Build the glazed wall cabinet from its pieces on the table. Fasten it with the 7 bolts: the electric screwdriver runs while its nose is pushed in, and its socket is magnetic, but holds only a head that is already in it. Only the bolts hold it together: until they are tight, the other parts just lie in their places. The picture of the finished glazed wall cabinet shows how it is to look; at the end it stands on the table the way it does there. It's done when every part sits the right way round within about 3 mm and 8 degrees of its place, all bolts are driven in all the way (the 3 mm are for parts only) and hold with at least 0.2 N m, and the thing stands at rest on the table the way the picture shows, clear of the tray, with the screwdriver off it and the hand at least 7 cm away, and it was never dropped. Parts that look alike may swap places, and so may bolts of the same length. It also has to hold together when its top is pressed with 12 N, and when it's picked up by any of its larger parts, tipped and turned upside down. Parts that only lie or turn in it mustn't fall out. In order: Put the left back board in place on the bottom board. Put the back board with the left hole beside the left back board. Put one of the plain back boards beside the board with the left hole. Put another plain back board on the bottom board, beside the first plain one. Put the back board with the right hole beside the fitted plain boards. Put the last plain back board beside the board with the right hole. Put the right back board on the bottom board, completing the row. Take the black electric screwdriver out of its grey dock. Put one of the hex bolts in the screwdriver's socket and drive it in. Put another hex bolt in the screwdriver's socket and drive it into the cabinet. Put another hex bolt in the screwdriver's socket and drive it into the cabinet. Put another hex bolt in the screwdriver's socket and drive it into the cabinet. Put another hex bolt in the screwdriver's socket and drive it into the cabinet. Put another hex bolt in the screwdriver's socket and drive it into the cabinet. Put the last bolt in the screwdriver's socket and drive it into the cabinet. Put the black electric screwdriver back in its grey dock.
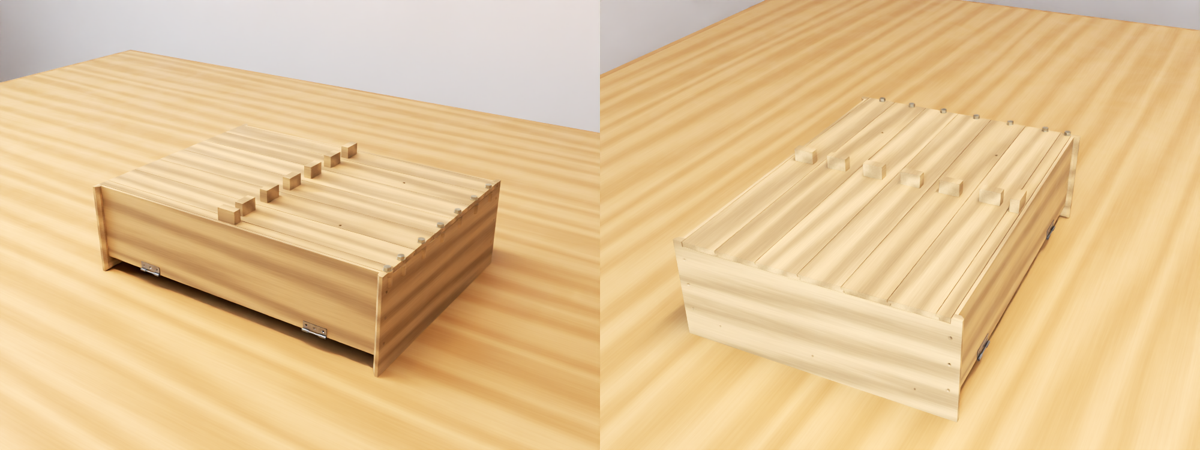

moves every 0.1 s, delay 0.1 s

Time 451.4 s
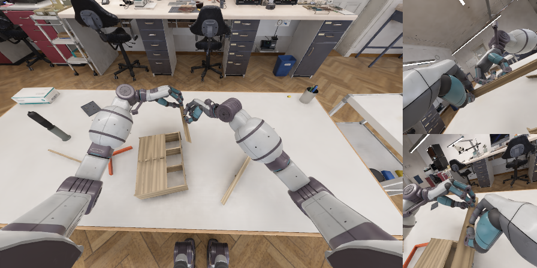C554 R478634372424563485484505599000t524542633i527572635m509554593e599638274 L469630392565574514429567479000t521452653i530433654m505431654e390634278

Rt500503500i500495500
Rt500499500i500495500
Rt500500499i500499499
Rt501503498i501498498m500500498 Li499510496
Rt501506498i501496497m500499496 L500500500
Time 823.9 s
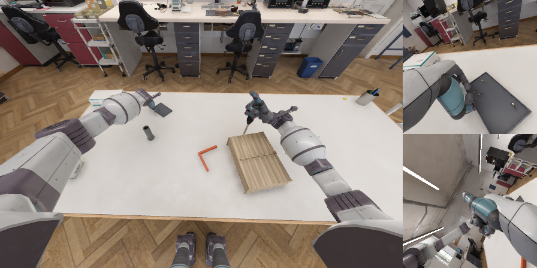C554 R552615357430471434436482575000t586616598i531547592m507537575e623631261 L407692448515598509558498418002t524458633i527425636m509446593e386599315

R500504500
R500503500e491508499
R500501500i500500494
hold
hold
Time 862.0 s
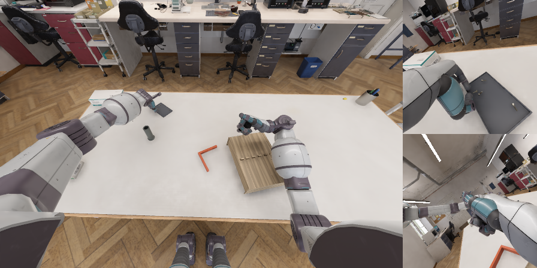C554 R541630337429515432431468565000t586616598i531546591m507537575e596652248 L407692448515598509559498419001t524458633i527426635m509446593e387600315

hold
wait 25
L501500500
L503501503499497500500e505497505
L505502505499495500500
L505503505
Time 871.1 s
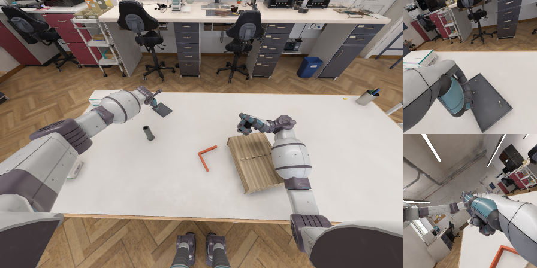C554 R541629337428515432431468565000t586616598i531546591m507537575e596652248 L417685444526596507557491418000t524450633i528434635m509444578e381598312

L541487474498510481500
L543486475498510480500
L542486475498510480500e486503487
L542485476498511480500
L542486475498511480500
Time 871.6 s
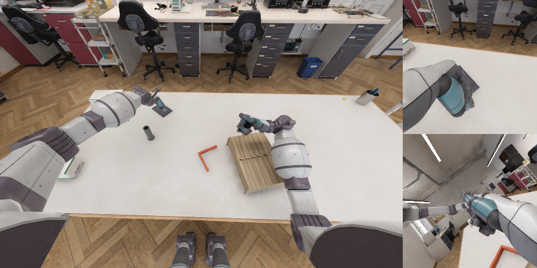C554 R541629337429515432431468565000t586616598i531546591m507537575e596652248 L439678432554584498537474411000t524450633i528435635m509444578e373600305

L544487475498511480500
L543487475498510481500
R500499500 L543487475498510481500
R500497500 L542487476498510480500
R500493500 L543487476499511480500e510519493
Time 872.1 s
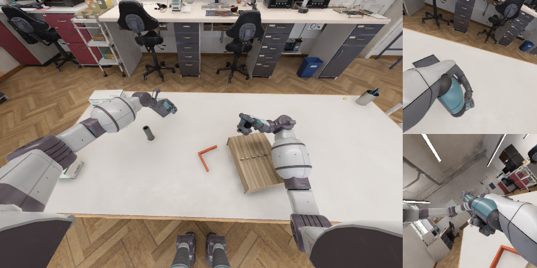C554 R541629337429515432431468565000t586616598i531546591m507537575e596652248 L461670418576563484511463408000t524450633i528435635m509444578e374607299

R499488501 L543488475499511480500
R498481502499499500500 L543487474498510480500
R497474506497499501500 L543488474498510480500
R495466510494500503500 L544487476498510480500
R492460515492500504500 L545487477498510481500
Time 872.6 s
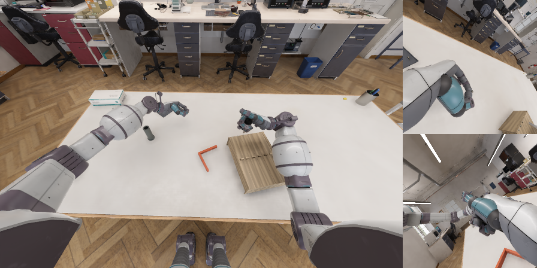C554 R540620339429512431431470566000t586616598i531546591m507537575e596651252 L483662405588536468482462409000t524450633i528435635m509444578e381618296

R489458517490499505500 L545488477498510481500
R488455520488499506500 L546489476498510481500e533525498
R487453520488500507500 L546489477498511481500
R487452521488500506500 L546488476498511481500
R486454520488500506500 L546488475499510481500
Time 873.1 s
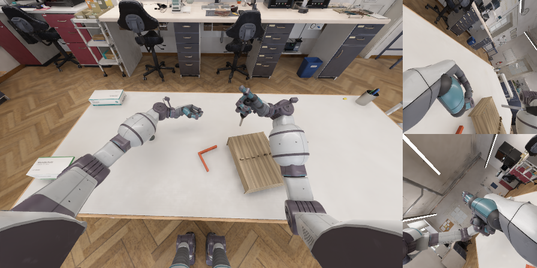C554 R535598348430491429433475570000t586616598i531546591m507537575e592649263 L505655393587506451455469416000t524450633i528435635m509444578e398631295

R488460518489500506500 L546489475498510481500e542522498
R490467515490500505500 L546488476498510481500
R494476510493501503500 L547487476498510481500
R496483506496501502500 L547486474499510482500
L544485474499509484500e542511499
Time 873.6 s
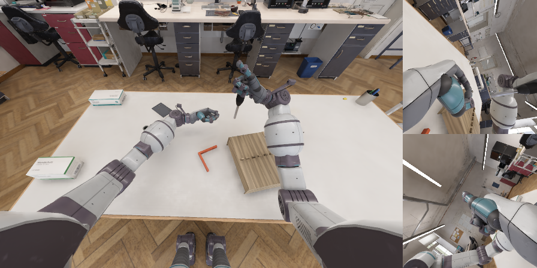C554 R530580356432473432434482573000t586616598i531546591m507537575e589648270 L528647379575478438434485426000t524450633i528435635m509444578e421640293

R500497500 L537487476499507487500
L527488481499505490500
R499499500500500500500 L520490485499503494500
L512492491499502497500
L506494494
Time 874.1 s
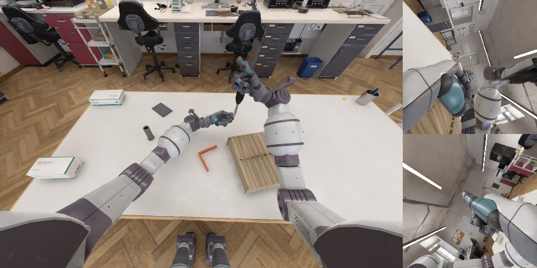C554 R530579356432471432434482573000t586616598i531546591m507537575e588648270 L542641369564465431426496433000t524450633i528435635m509444578e432644292

hold
hold
L500500500
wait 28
Li500502499
hold
hold
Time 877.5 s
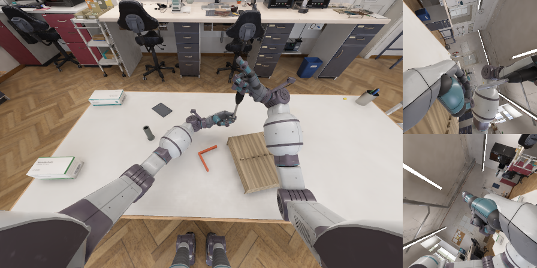C554 R530579356432471432434482573000t586616598i531546591m507537575e588648270 L543640368563464431425496434000t524450633i528435635m509444578e432644291

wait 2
L500499500
L500497500500500498500
L500494501499500497500
L500493502498500496500
L499493502498500496500
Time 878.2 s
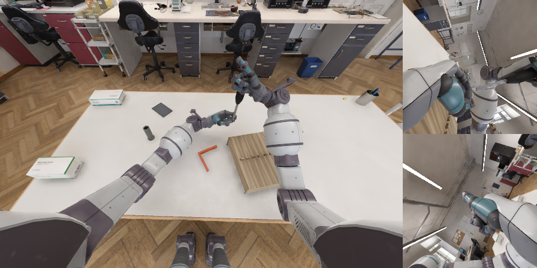C554 R530579356432471432434482573000t586616598i531546591m507537575e588648270 L543638369562462432425498434000t524450633i528435635m509444578e433644291

L500494501
L501496500
L501496500
L501498499
L501498498
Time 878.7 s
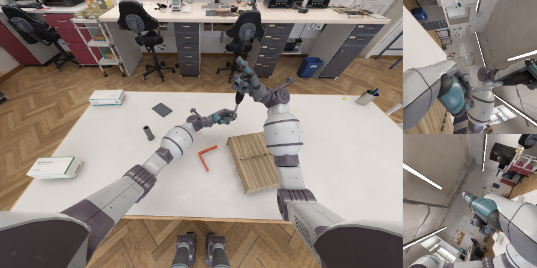C554 R530579356432471432434482573000t586616598i531546591m507537575e588648270 L543636369561460432425499434000t524450633i528435635m509444578e434644291

L502499498
hold
L501499499501501502500
L500499500504501506500e486494508
L498498501507500511500
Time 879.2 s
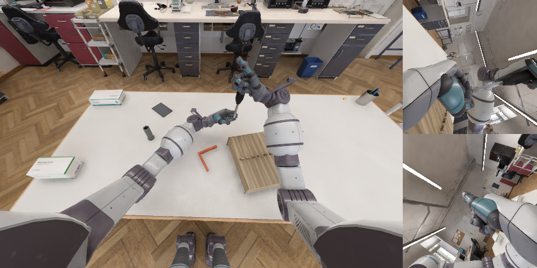C554 R530579356432471432434482573000t586616598i531546591m507537575e589648270 L544635368562463431425498434000t524450633i528435635m509444578e432644292

L496498502509500513500
L496497501510500514500
L497497502510500514500
L497498501508500513500
L498498501506500509500
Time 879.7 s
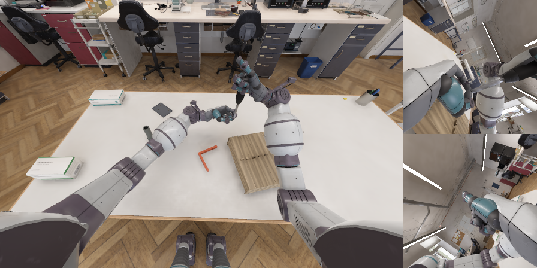C554 R530578356432471432434482573000t586616598i531546591m507537575e589648270 L542635368567489427426491433000t524450633i528435635m509444578e421637298

L499500501503500505500
L500502500502500503500
L499503500
L499504500501500501500
L500507500
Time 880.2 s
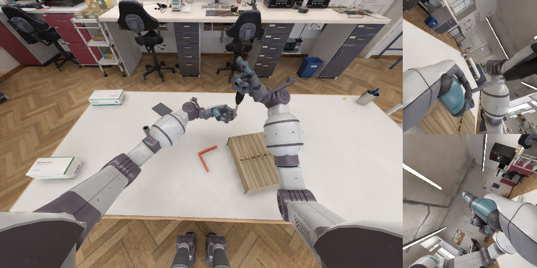C554 R530579356432471432434482573000t586616598i531546591m507537575e588648270 L542636369568495427427489433000t524451633i528435635m509444578e419635299

R500499499 L500508500
L500508500t500496498
L500505500i500503499
hold
hold
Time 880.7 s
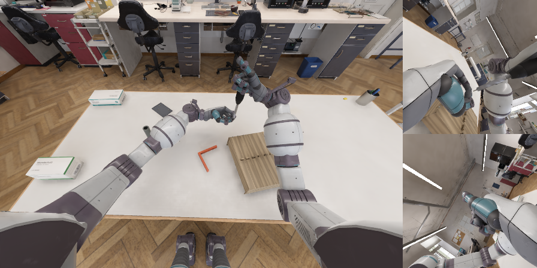C554 R530578356432471432434482573000t586616598i531546591m507537575e588648270 L542639369568495426426489433000t524450633i528436634m509444578e420636299

hold
hold
hold
hold
hold
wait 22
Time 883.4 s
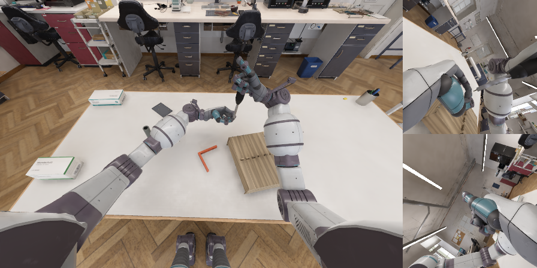C554 R530578356432471432434482573000t586616598i531546591m507537575e589648270 L542639369568495427427489433000t524450633i528436634m509444578e420636299

hold
hold
hold
hold
hold
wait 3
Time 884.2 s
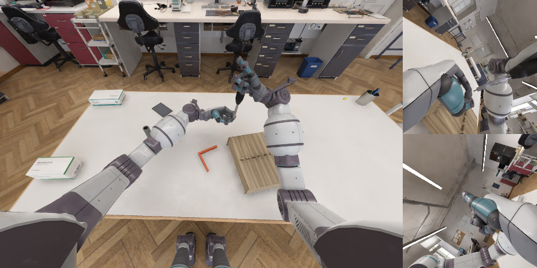C554 R530578356432471432434482573000t586616598i531546591m507537575e589648270 L542639369568495427427489433000t524450633i528436634m509444578e420636299

hold
hold
hold
hold
hold
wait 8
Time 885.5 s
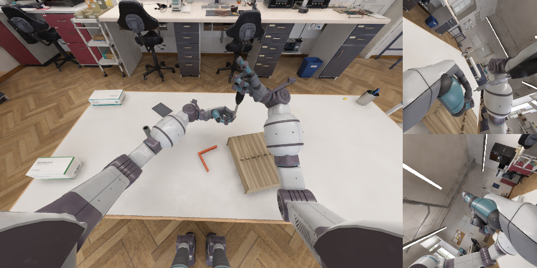C554 R530578356432471432434482573000t586616598i531546591m507537575e589648270 L542639369568495427427489433000t524450633i528436634m509444578e420636299

hold
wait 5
L499500501
L496500503t500500499i500499500m500501503
L492500507t500505500i499493501m500502509
L487501513t500509501i499489501m500501509
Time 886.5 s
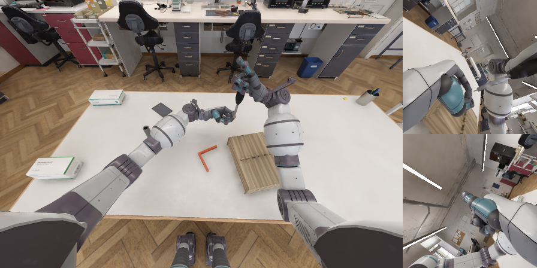C554 R530578356432471432434482573000t586616598i531546591m507537575e588648270 L541640369568495427427489433000t524450633i528435634m509445580e419636299

R500500500 L484501517t500501501i499497501m500500508e497491508
R504504501501501499500 L483502515501499502500t500502500i500498500m500500507
R509510501500502499500 L483503512502498504500t500502500i500498500
R518518502500503499500 L478507513503497507500
R525525502501505499500 L471509519504495510500
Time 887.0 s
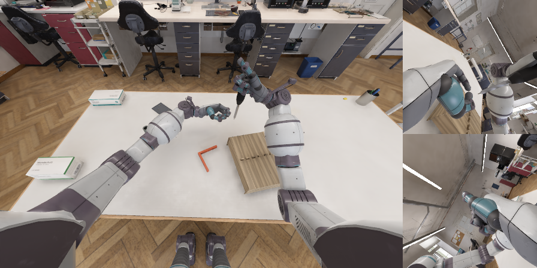C554 R532581356431471434436483575000t586616598i531546591m507537575e590648267 L533641377569499428428488432000t524456633i527427635m509446593e416632302

R532532503501506499500 L463510525505494513500
R535538504501507499500 L458513527506493514500
R537540505501507500500 L455514529506493515500e469478507
R536539506501507500500 L455515529506493516500
R532536505501506499500 L453514530506493516500
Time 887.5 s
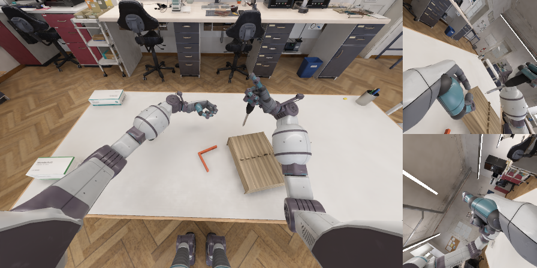C554 R549599359424471442445482582000t586616598i531546591m507537575e594650259 L514648390574521436440480423001t524458633i527426635m509446593e402623306

R527532504501504499500 L454515528506493516500
R519526502501503499500 L454514529507492515500
R510520502 L455512529507493515500e479478505
R503513500 L454514528506493516500
R500506500 L453513529506493516500
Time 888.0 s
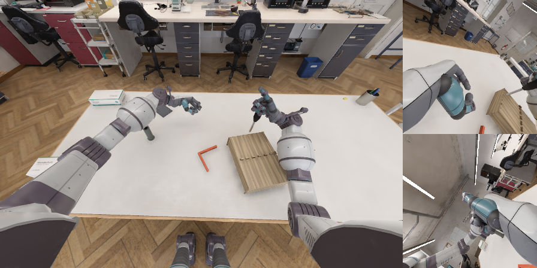C554 R559613361420471447450483585000t586616598i531546591m507537575e595650257 L491657406573547449456475414001t524458633i527426635m509446593e391613308

R499503500 L454515528506493516500
L454515528507492516500
L456513528507492516500
L456514527507493516500e489483505
L457516527506493516500
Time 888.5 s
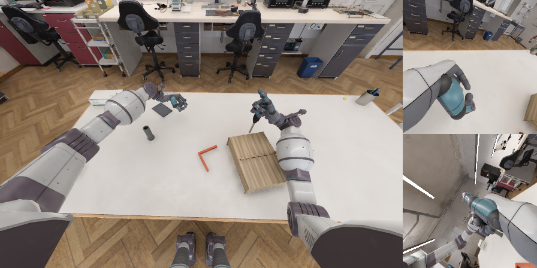C554 R559615361420471447450482585000t586616598i531546591m507537575e595650257 L468665421563569464474475407001t524458633i527426635m509446593e386605311

L457516529506493516500
L457516530507492516500
L457516530507492516500
L457515528507493516500
L458514527506493516500e504488510
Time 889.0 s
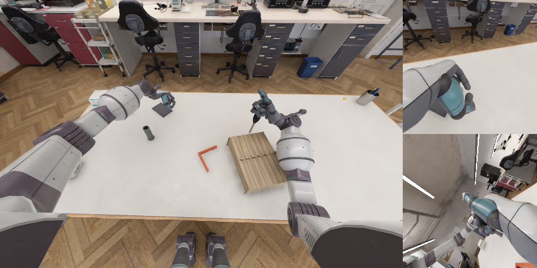C554 R559615361420472447450482585000t586616598i531546591m507537575e595650257 L446674436546587479492481402001t524458633i527426635m509446593e386600315

L457514528507492516500
R500499500 L457514529507492516500
L458516528507493516500
L460516528506493516500
L466518525505494514500
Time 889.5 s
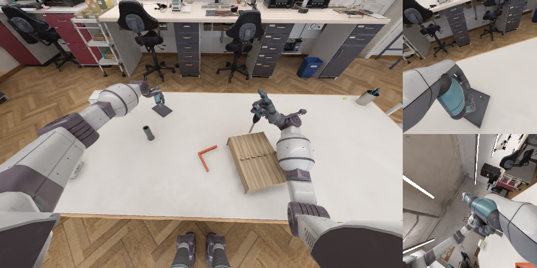C554 R559614361420472447450482585000t586616598i531546591m507537575e595650257 L423681451523597493508491401001t524458633i527426635m509446593e393596321

L473518521505495512500
L482518514504496509500
R500499500500501499500 L489518508
L495514503501499503500
R500499499 L499510501
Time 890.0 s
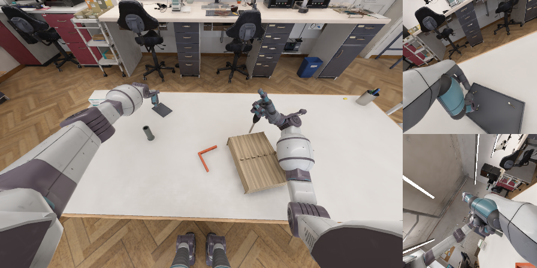C554 R559614361420471448450483585000t586616598i531546591m507537575e595650256 L411690459510600500515498401001t524458633i527426635m509446593e405597326

L501506500
hold
hold
hold
hold
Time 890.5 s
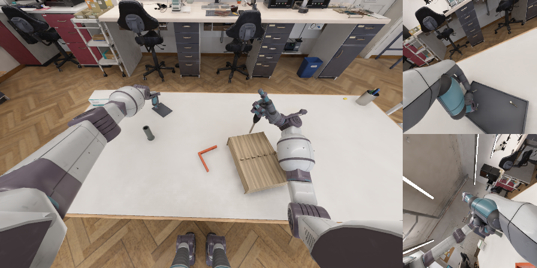C554 R559614361420471448451483585000t586616598i531546591m507537575e595650256 L412692459508600500515499401001t524458633i527426635m509446593e407597326

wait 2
Re513494499
Re526489496
Re535484496
Re535483496
Re535482497
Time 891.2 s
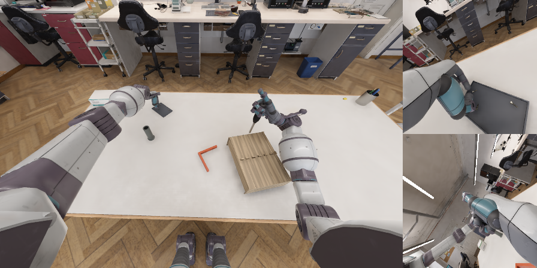C554 R559615361420472447450483585000t586616598i531546591m507537575e606645255 L411692460509600500516499401001t524458633i527426635m509446593e407597327

Re533481499
Re532480500
Re531478501
Re529477502
Re521484502
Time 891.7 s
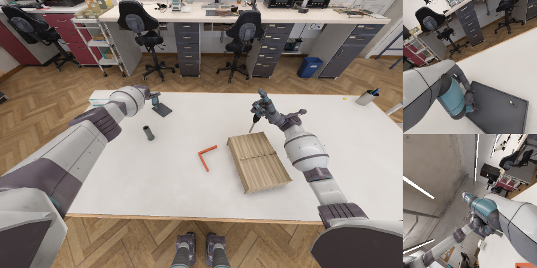C554 R559614361420471447450483585000t586616598i531546591m507537575e622635255 L412692460508600500516499401001t524458633i527426635m509446593e407597327

hold
hold
hold
hold
hold
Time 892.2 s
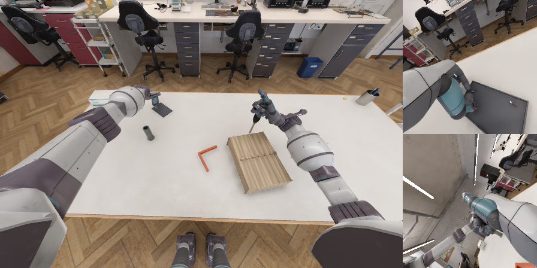C554 R559614361420472448451483585000t586616598i531546591m507537575e624634254 L412692460508600500515499401001t524458633i527426635m509446593e407597326

hold
hold
hold
hold
hold
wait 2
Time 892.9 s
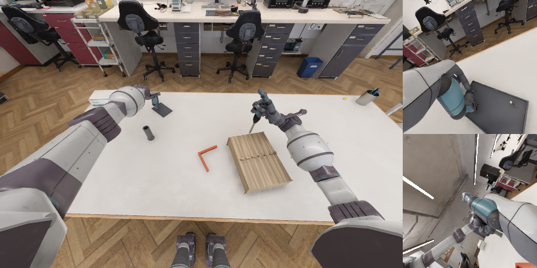C554 R559614361420471448451483585000t586616598i531546591m507537575e624634254 L412692460508600500515499401001t524458633i527426635m509446593e407597326

hold
hold
hold
hold
hold
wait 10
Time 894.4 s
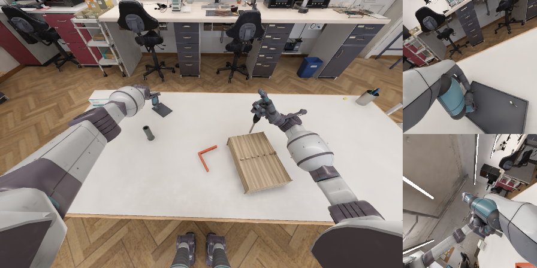C554 R559614361420471448451483585000t586616598i531546591m507537575e624634254 L412692460508600500515499401001t524458633i527426635m509446593e407597326

hold
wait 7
R499501499
R498504498e493505499
R498505498
R498504499e489508500
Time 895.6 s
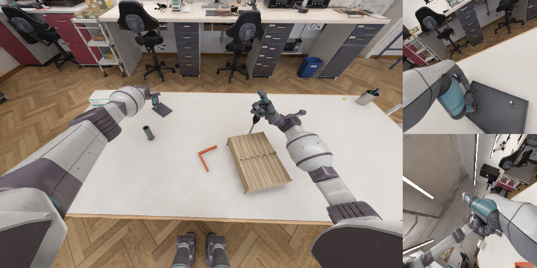C554 R558616361420471448451483585000t586616598i531546591m507537575e622636254 L411692460509600500516499401001t524458633i527426635m509446593e407597327

hold
hold
hold
hold
hold
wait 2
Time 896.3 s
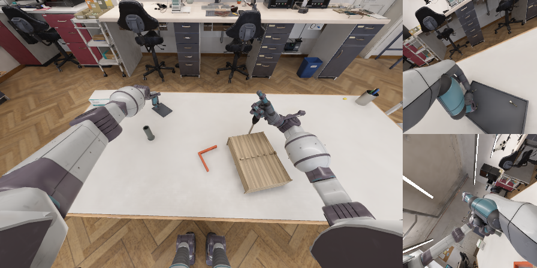C554 R558616361419472448450483585000t586616598i531546591m507537575e620637254 L412692460509600500515499401001t524458633i527426635m509446593e408597327

hold
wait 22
R500499500e496504500
R500498500
R500498501e490507500
hold
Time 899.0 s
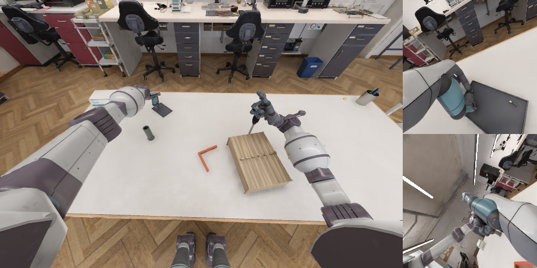C554 R558616360419472448451483585000t586616598i531546591m507537575e619638254 L412692460508600500515499401001t524458633i527426635m509446593e407597327

R501501501
R501503500
hold
hold
hold
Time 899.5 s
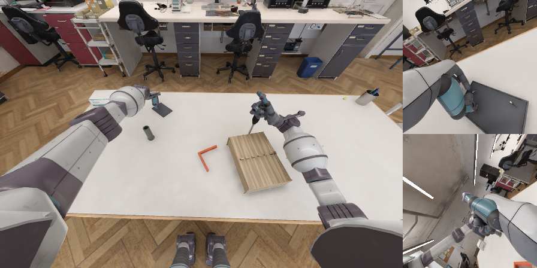C554 R558617361420471448451483585000t586616598i531546591m507537575e617639254 L412692460508600500515499401001t524458633i527426635m509446593e407597327

hold
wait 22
R499501499
R499502499
R500502500
R501501500
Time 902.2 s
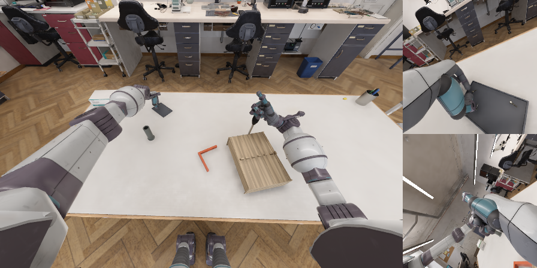C554 R558618361420471448451483585000t586616598i531546591m507537575e617639254 L412692460509600500515499401001t524458633i527426635m509446593e408597327

R500501500
R499502499
hold
hold
hold
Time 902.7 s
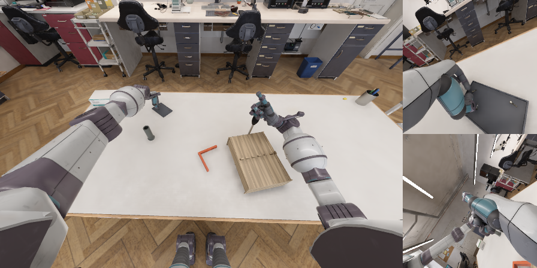C554 R558618361419472448450483585000t586616598i531546591m507537575e617639254 L412692460509600500515499401001t524458633i527426635m509446593e408597327

hold
hold
hold
hold
hold
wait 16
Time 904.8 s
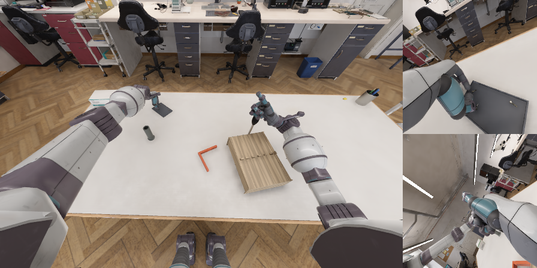C554 R558618361419472448450483585000t586616598i531546591m507537575e617639254 L412692460509600500515499401001t524458633i527426635m509446593e408597327

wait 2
R501501500
R501503500499500501500
hold
R500503500
R500502501499500501500
R500503501
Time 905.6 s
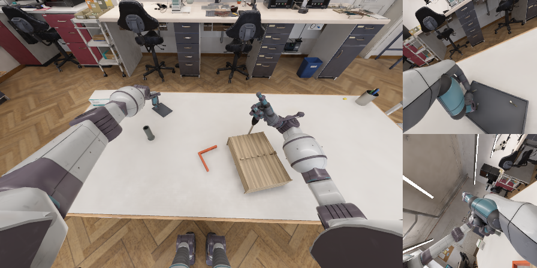C554 R558619361420472447450482585000t586616598i531546591m507537575e617640254 L412692460509600500515499401001t524458633i527426635m509446593e408597327

R500503501498500502500
R500503500
R500503500
R500503500
hold
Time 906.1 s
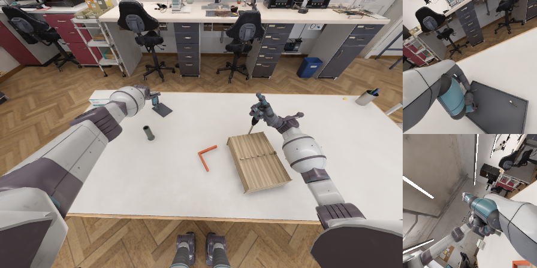C554 R558619361420472447451482585000t586616598i531546591m507537575e616640254 L412692460509600500515499401001t524458633i527426635m509446593e408597327

R500503501
hold
R500503501
R500503500
hold
